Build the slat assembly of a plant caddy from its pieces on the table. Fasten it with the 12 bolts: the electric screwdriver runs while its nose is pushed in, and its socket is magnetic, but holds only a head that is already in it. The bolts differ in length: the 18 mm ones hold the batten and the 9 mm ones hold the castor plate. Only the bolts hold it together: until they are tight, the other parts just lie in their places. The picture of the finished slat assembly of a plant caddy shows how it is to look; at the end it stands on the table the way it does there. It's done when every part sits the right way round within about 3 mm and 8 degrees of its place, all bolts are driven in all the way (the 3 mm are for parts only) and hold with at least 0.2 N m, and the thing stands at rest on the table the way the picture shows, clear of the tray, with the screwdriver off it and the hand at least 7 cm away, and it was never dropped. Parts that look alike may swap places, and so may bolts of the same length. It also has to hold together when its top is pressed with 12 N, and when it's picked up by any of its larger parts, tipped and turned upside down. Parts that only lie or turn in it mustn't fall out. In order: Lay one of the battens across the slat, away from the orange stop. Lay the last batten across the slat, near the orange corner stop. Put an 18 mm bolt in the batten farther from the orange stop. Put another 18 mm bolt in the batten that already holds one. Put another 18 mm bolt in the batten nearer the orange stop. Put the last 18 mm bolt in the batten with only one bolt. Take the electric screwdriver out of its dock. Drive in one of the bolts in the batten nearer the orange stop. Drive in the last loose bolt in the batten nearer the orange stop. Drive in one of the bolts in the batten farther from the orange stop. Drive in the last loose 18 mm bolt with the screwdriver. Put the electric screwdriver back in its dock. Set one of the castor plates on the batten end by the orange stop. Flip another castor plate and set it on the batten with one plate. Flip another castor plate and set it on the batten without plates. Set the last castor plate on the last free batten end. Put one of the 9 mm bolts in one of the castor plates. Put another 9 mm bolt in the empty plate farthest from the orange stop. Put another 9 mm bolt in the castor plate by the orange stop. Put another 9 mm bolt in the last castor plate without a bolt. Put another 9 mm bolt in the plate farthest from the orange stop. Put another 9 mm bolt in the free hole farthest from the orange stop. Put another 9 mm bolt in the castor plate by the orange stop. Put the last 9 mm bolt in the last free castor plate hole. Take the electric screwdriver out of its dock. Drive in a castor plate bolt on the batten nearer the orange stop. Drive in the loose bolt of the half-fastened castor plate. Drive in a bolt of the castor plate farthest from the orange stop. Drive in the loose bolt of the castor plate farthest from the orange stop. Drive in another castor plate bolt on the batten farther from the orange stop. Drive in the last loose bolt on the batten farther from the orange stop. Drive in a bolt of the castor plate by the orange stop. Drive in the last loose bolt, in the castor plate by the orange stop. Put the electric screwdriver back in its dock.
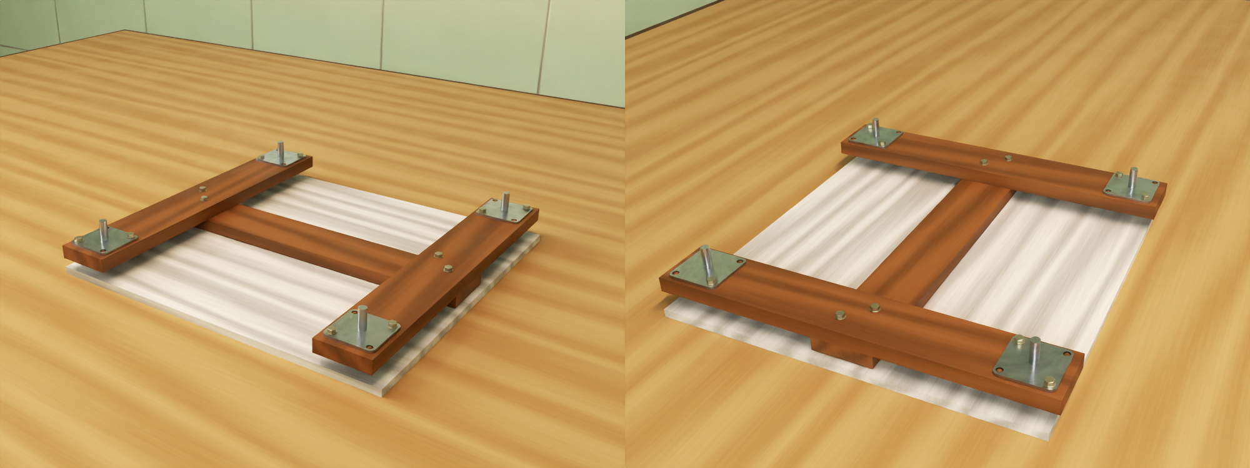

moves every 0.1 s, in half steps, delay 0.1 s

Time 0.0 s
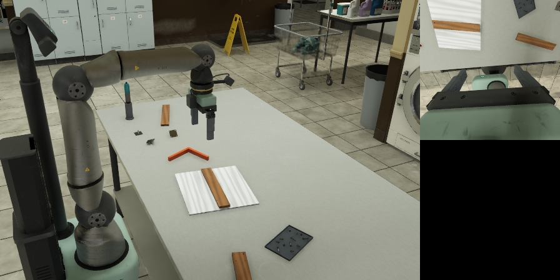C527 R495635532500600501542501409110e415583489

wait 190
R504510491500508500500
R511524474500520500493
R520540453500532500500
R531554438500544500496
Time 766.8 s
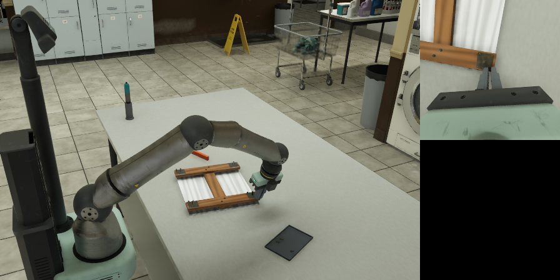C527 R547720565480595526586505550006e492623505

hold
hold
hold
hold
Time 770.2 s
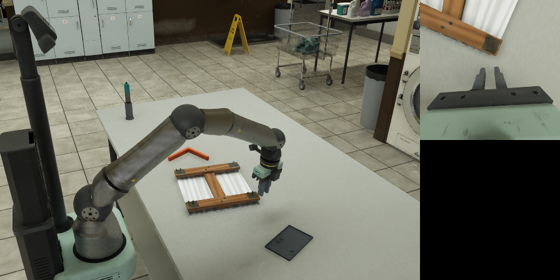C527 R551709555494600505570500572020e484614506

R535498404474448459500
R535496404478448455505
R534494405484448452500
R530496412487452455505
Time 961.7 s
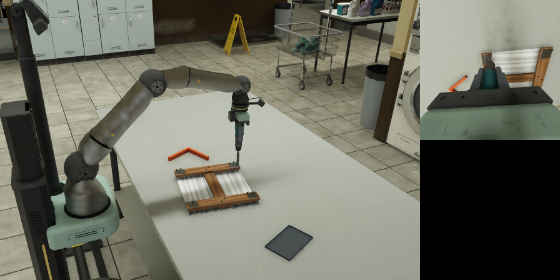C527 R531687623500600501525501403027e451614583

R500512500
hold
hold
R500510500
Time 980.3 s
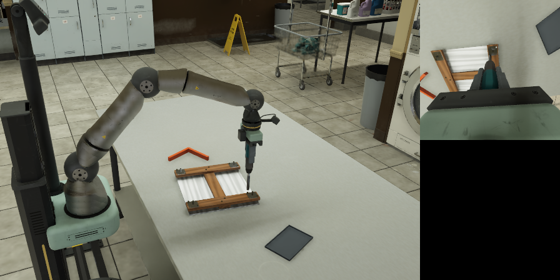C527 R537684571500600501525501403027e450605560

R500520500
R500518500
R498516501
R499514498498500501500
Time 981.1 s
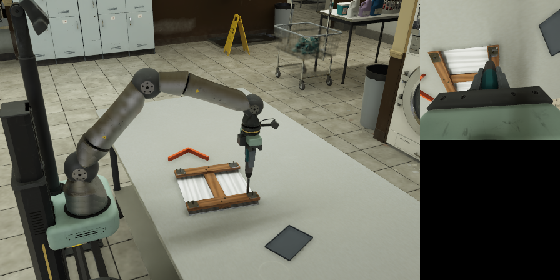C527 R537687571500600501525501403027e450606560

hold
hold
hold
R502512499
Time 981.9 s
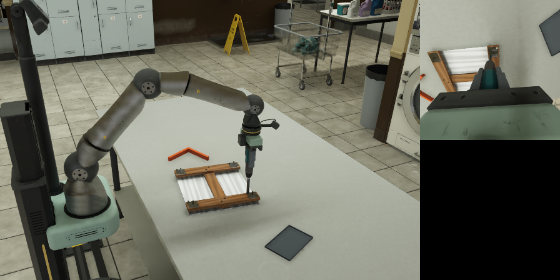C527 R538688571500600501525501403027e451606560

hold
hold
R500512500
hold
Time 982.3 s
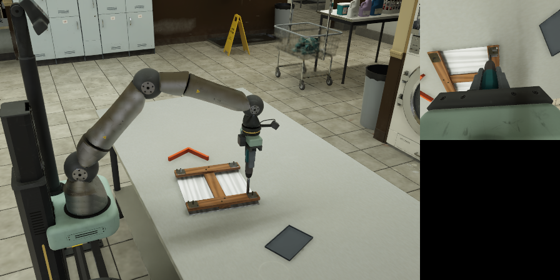C527 R538688571500600501525501403027e451606560

hold
R501512497
hold
hold
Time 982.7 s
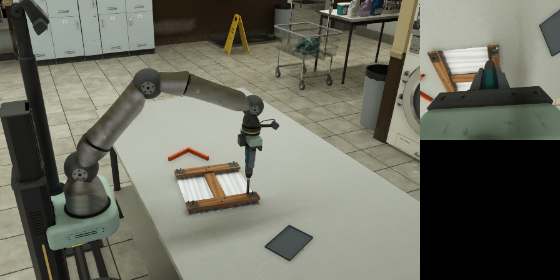C527 R538688571500600501525501403027e451606560

R500512500
hold
R500514500
hold
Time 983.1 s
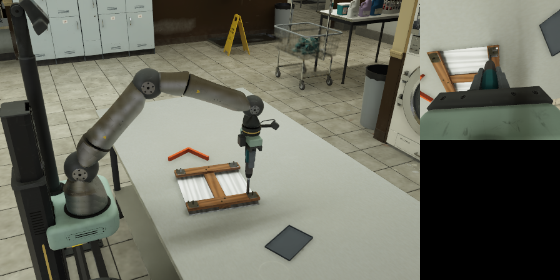C527 R538688571500600501525501403027e451606560

hold
hold
R499512498
hold
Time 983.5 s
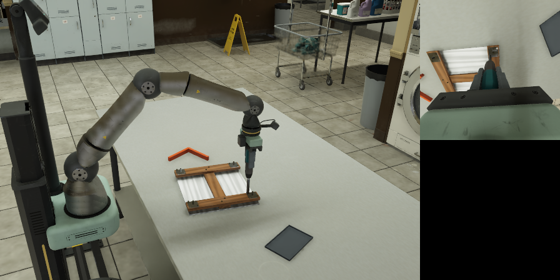C527 R538688571500600501525501403027e451606560

hold
hold
hold
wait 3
R502514499
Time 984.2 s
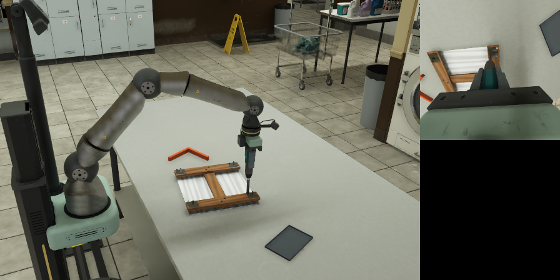C527 R538688571500600501525501403027e451606560

hold
hold
R499512498
hold
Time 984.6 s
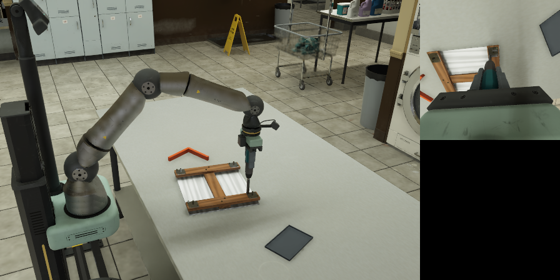C527 R538688571500600501525501403027e451606560

hold
hold
hold
hold
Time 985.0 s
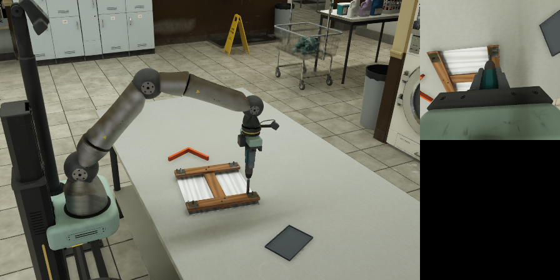C527 R538688571500600501525501403027e451606560

hold
hold
hold
hold
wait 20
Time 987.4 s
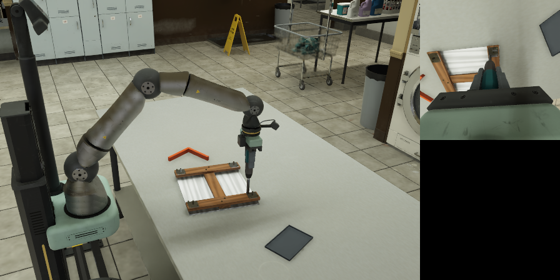C527 R538688571500600501525501403027e451606560

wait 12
R501510497501500502500
R501506493504500503500
R503504485513500502500
R507504474522500507500
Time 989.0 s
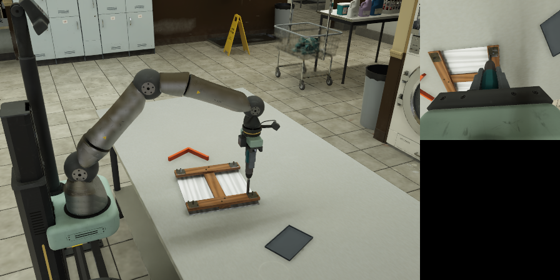C527 R538688569499600506525506403027e451606557

R510508468527500508500
R509512466530500509500
R508512464529500507500
R507514467527500508500
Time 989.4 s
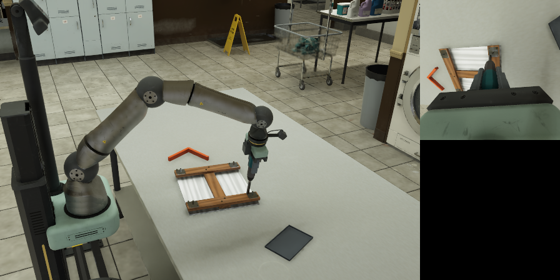C527 R540688563493596526524527407027e455609549

R505512475519500506500
R503510485511500503500
R502506492
R503498494
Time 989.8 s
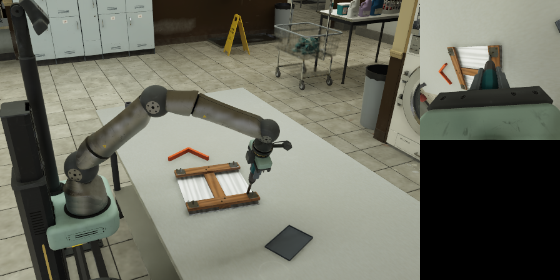C527 R541690558489591540523542412027e459614540

R502480495
R502460495495500498500
R506454503489500497500
R512464510482500496500
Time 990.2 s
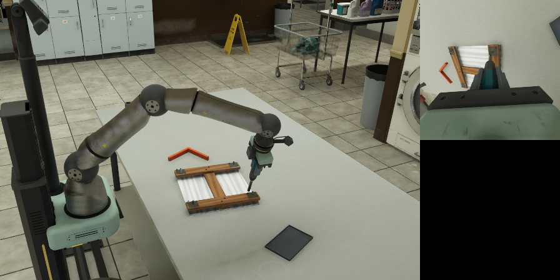C527 R542683558490593535524537410027e458613542

R517476518474500493500
R519484526468500492500
R519490531468500492500
R517498527468500492500
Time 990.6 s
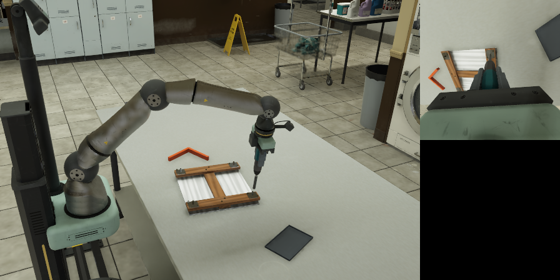C527 R546679563496599514525514404027e458612552

R516504521476500493500
R511508517484500495500
R506506506492500498500
hold
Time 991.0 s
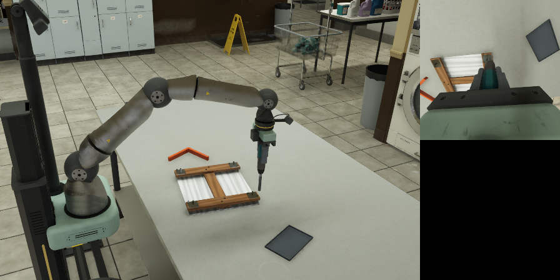C527 R548681566499600500525500403027e458613558

hold
hold
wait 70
R496502500
R488508499
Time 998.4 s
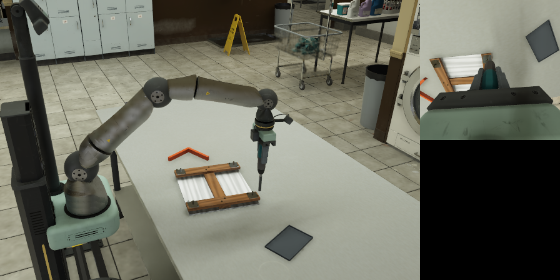C527 R548681566500600500525500403027e458613558

R488512499
R493516499
R497520499
R500520500
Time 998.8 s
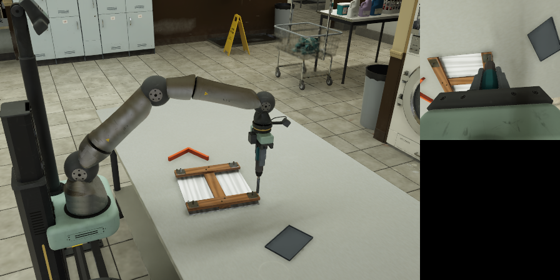C527 R546684566500600500525500403027e457612558

R500518500
R500516500
hold
hold
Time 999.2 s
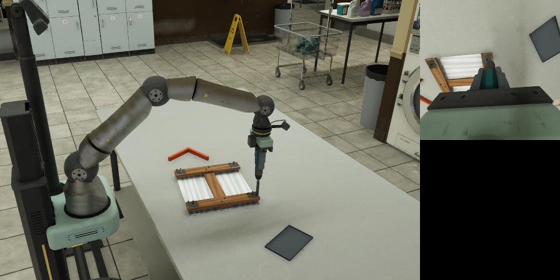C527 R546687566500600500525500403027e457612558

R500510500501500502500
hold
R500510500
R500512500
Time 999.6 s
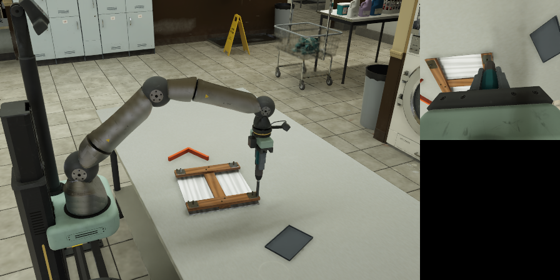C527 R546687566500600501525501403027e458612558

hold
hold
R500512500
hold
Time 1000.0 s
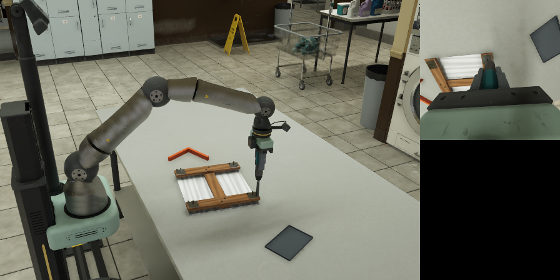C527 R546687566500600501525501403027e458612558

hold
hold
R500512500
hold
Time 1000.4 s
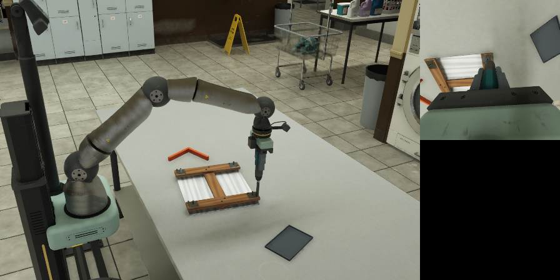C527 R546688566500600501525501403027e458612558

hold
R500512500
hold
R500512500
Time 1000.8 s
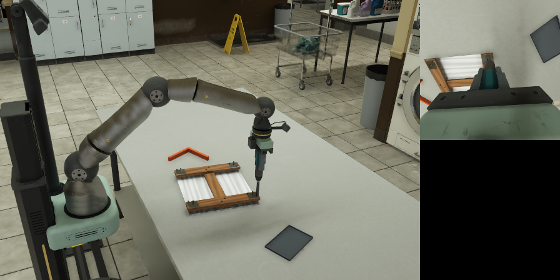C527 R546688566500600501525501403027e458613558

hold
R500512500
hold
R500512500
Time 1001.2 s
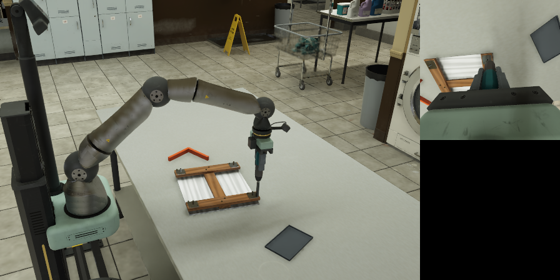C527 R546688566500600500525501403027e458613558

hold
R500514500
hold
R500512500
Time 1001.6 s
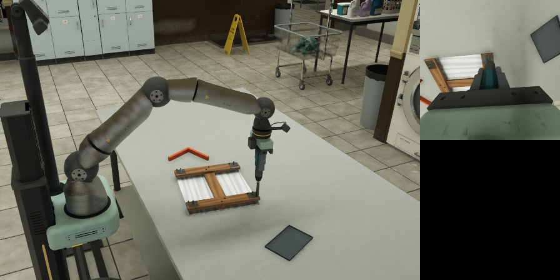C527 R546688566500600501525501403027e458613558

hold
hold
R500514500
hold
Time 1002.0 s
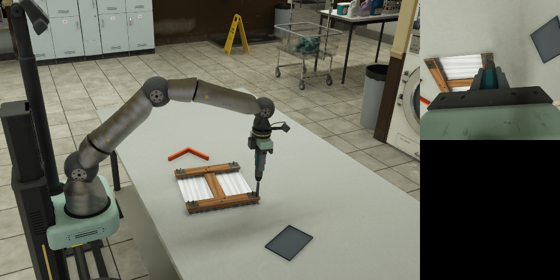C527 R546688566500600501526501403027e458613558

hold
hold
R500512500
hold
hold
R500514500
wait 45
R499512498
R501508497503500501500
R502504492506500503500
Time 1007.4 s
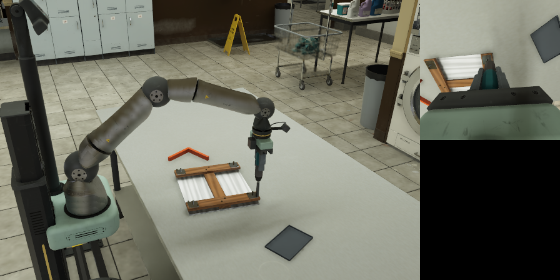C527 R546688566500600501525501403027e458612558

R505504484514500506500
R507506474523500506500
R506510469529500507500
R508512468530500509500
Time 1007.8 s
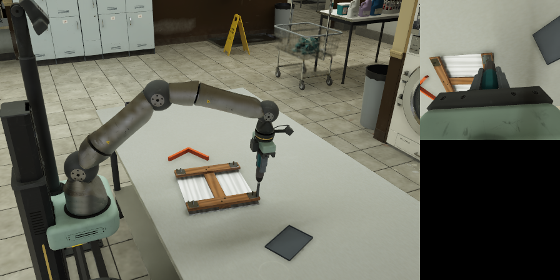C527 R547688562496599515525516405027e461615549

R508514468530500509500
R506514469527500508500
R504512478519500506500
R502510487511500503500
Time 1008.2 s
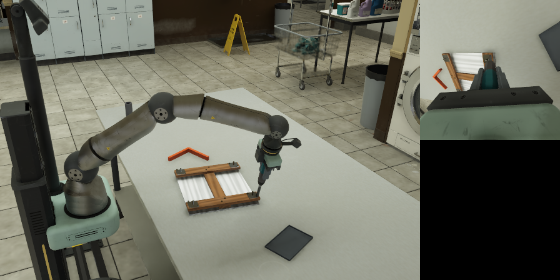C527 R549689555490592537524538411027e466622539

R502504492504500503500
R502496495
R499478494
R494460492497500499500
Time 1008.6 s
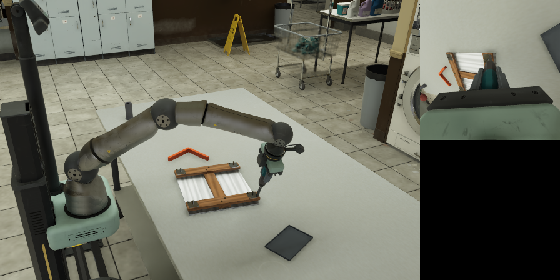C527 R550689553489591540523541412027e466623538

R479462495495500498500
R461472496492500498500
R441478495489500497500
R425484495485500497500
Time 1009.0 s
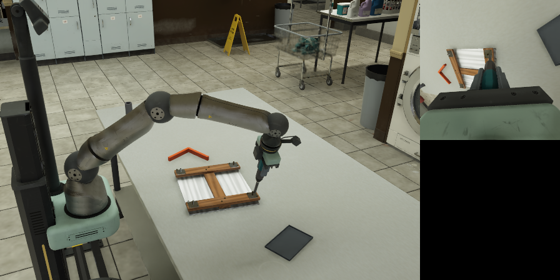C527 R545682552490593536523537410027e461616539

R408486497482500496500
R400490499482500496500
R394492502480500497500
R397494502480500497500
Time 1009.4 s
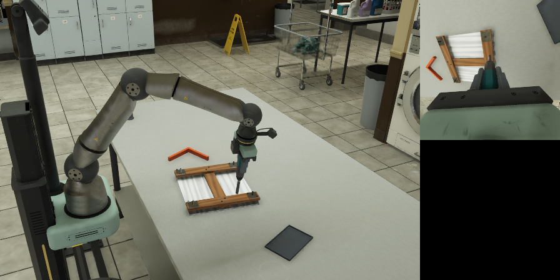C527 R526680551494597524524525406027e442599544

R401496501479500495500
R409498499482500496500
R422502498485500497500
R436504498486500499500
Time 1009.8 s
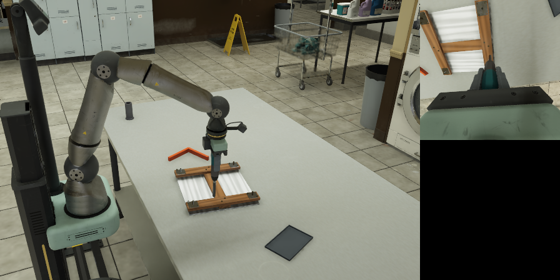C527 R503679552498600509525509404027e420588548

R454504499490500498500
R473506501495500498500
R488504499
hold
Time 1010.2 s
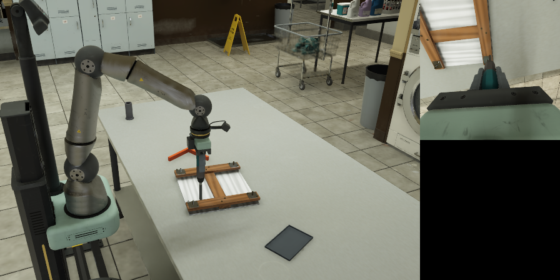C527 R493681551500600501525501403027e410585549

hold
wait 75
R498500501
R493502499
R486506496500498500500
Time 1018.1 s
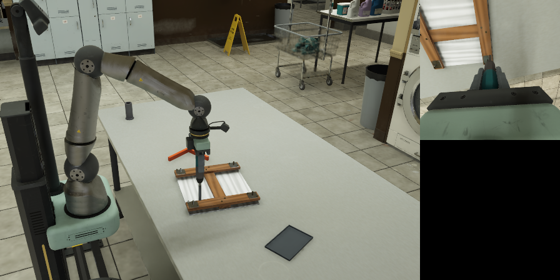C527 R492681551500600501525501403027e410585549

R489512497
R497516499
R500516500
R500516500
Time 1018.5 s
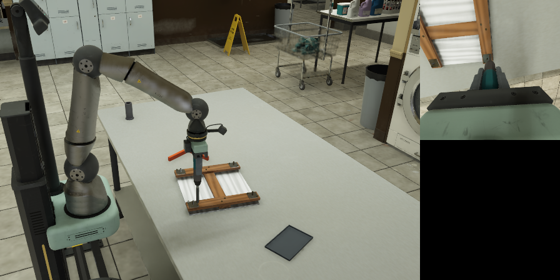C527 R491685551500600501525501403027e410585549

R500514500
R500512500
hold
R500508500
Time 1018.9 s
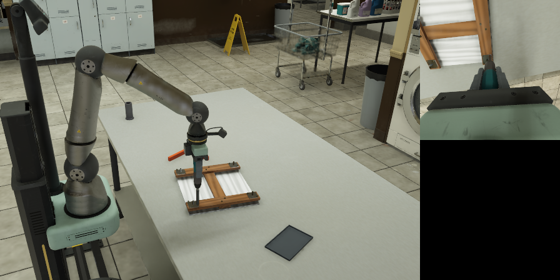C527 R490687551500600501526501403027e411586549

R500506500500500500500
R500506500
R500508500
hold
